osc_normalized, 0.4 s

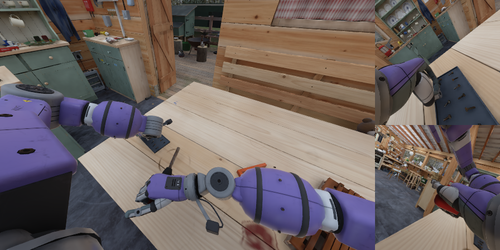R 187 204 94, -41 43 -81, -35 75 57, 0, tips 67 94 79, 21 46 85, 5 41 79, -11 38 72. L 387 468 15, 2 16 -99, -10 -98 -17, 0, tips 18 -41 106, 19 -53 108, 7 -45 63, -10 -43 56. Base. Head 35 44. Camera 168 48 509, 59 42 -69, 58 -82 0

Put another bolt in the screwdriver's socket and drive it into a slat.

[0.000, 0.000, 0.000, 0.000, 0.000, 0.000, 1.00, 0.000, 0.000, 0.000, 0.000, 0.000, 0.000, 0.000, 0.000, 0.000, 0.000, 0.000, 0.000, 0.027, -0.094, 0.285, -0.002, 0.071, -0.320, 1.00, 0.000, 0.000, 0.000, 0.000, 0.000, 0.000, 0.000, 0.000, 0.000, 0.000, 0.000, 0.000, 0.000, 0.000, 0.000, 0.000, 0.000]
